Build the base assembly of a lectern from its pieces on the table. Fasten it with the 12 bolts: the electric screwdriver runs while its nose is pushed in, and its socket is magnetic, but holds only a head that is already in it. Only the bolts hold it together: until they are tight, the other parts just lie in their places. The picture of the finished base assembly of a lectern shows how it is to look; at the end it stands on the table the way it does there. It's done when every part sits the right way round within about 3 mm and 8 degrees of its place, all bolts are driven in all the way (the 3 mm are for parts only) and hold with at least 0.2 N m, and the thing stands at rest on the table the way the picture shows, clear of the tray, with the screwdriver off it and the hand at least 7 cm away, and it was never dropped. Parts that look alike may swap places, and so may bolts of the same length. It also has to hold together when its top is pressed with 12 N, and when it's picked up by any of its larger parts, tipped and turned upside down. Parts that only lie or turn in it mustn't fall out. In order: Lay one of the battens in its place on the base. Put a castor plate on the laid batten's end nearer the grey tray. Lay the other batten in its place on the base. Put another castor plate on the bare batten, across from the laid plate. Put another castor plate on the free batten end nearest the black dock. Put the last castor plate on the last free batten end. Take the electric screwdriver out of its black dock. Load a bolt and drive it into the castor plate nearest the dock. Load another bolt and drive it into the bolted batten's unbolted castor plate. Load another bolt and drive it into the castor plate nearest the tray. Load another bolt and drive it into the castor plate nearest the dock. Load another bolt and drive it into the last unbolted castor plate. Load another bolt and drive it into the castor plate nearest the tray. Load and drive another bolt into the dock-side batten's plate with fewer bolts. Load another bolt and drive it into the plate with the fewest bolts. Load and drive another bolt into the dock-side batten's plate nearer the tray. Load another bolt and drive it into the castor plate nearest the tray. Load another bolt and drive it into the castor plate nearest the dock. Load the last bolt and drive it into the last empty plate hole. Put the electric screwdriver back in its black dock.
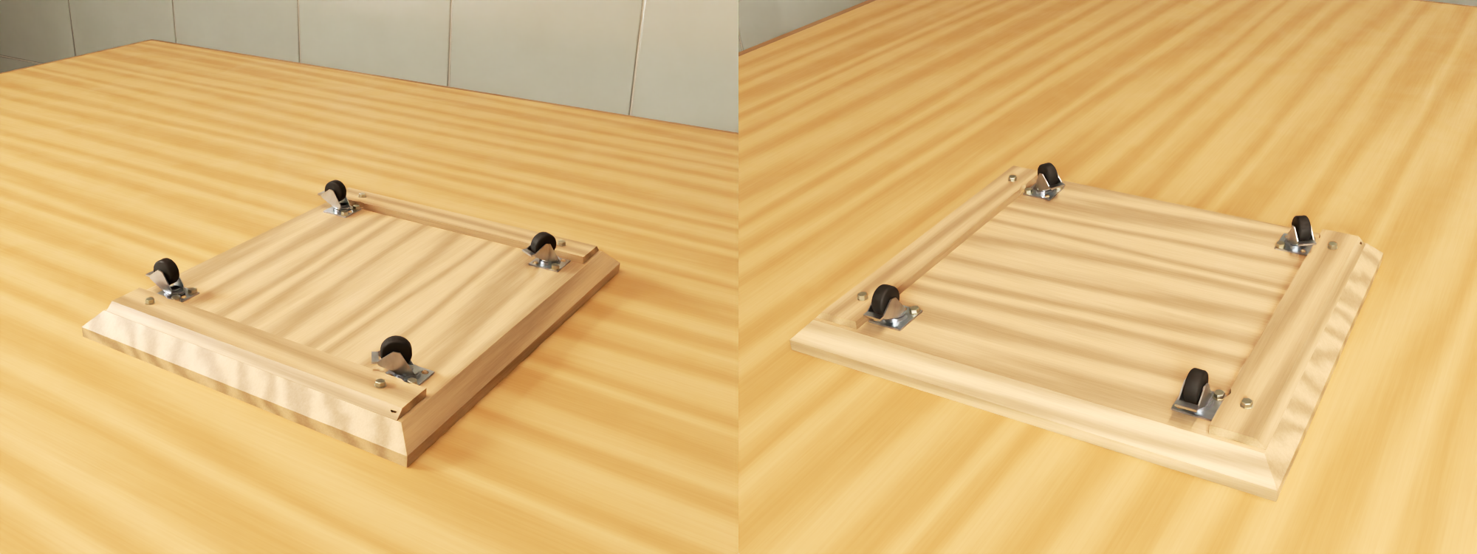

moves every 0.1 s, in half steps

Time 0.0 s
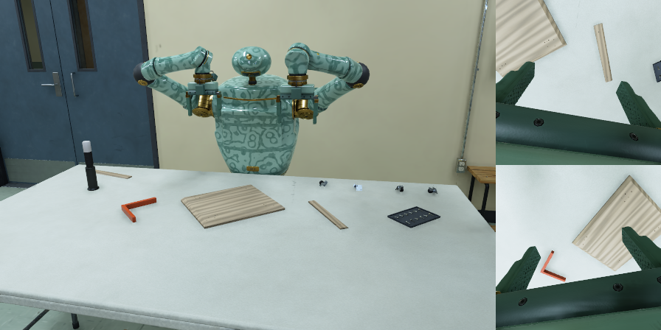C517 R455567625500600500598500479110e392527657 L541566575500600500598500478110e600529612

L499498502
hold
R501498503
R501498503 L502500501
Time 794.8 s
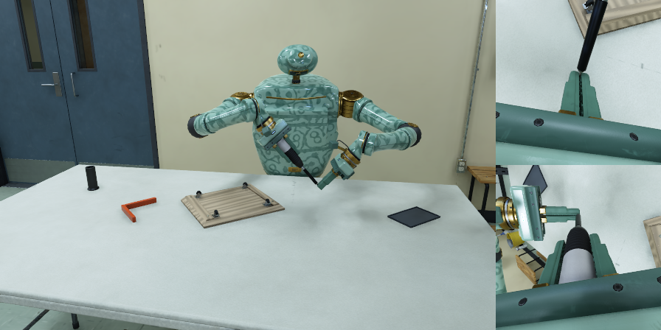C517 R538594566564576494425562480031e451575615 L560621563431572505508500600001e652586608

R504500500
R506504500
R508506501
R508506501
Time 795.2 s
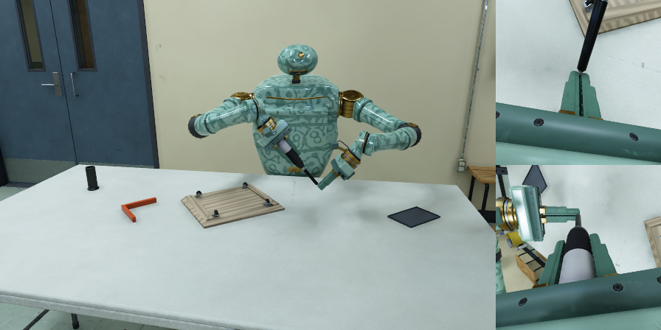C517 R538595565564576495424562480031e451575614 L560622563431573505507500600001e652586608

R508506501
R508508501
R510508502
L495494502
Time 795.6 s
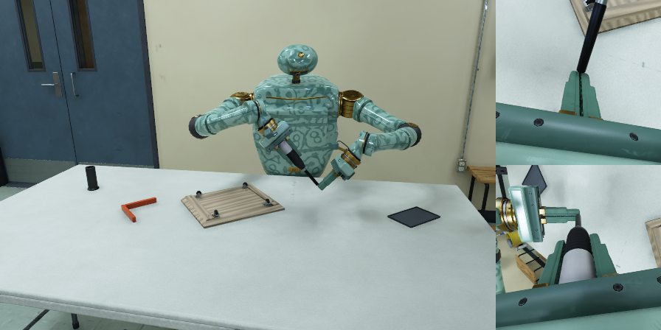C517 R539596565564576495424562480031e452575614 L560622563432573505507500600001e652586608

hold
R506504502
hold
hold
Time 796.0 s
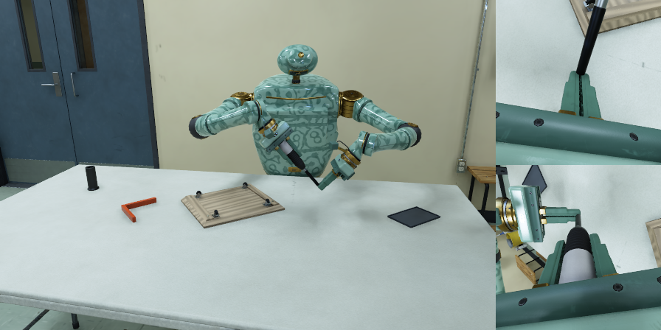C517 R540596565564576495425562479031e452575614 L560622563432573505507500600001e652586608

hold
hold
hold
hold
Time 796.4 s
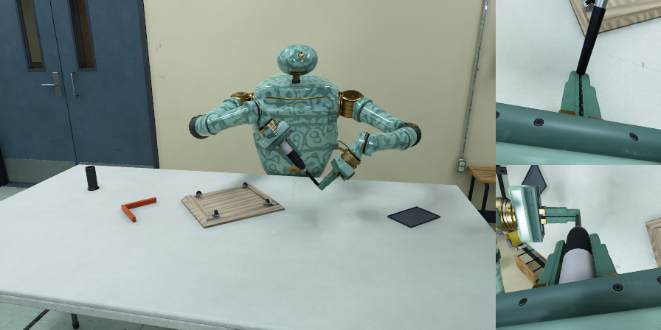C517 R539596565564576495424562479031e452575614 L560622563432573505508500600001e652586608

hold
hold
hold
R503502503
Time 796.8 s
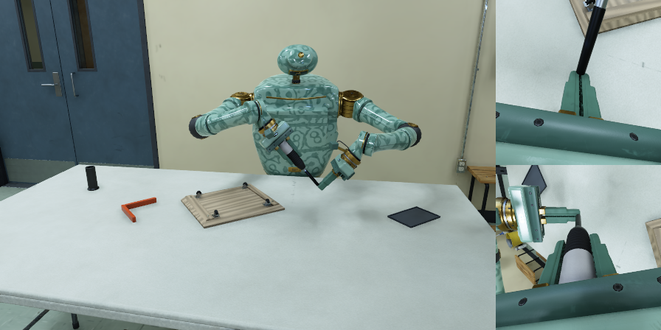C517 R539596565564576495424562479031e452575614 L560622563432573505508500600001e652586608

R501500503 L495494502499500502514
R499498502 L495494502499500502511
R499496502
hold
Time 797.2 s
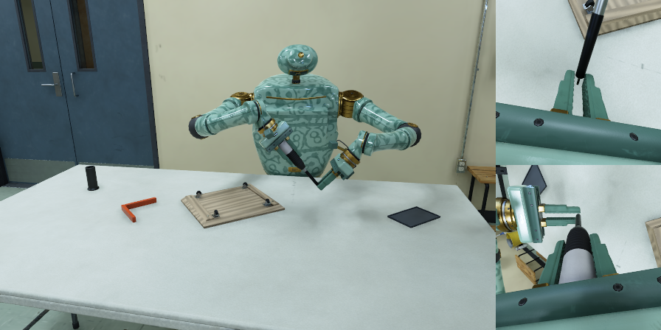C517 R539596566564576495425562480031e452575614 L559621563431572505508500600012e652586607

hold
hold
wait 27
R497496501 L504496501
R494492500 L508492501
